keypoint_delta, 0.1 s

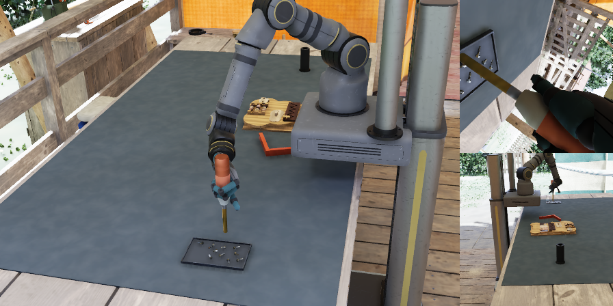R -70 693 1114, -59 38 -71, 79 11 -60, 0, tips 57 79 66, 17 27 69, 4 20 58. Base. Camera 831, -2 46 89, 100 4 0

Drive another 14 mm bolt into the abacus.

R479506482500500500500499500t497500502i500499492m501504493 B500500500
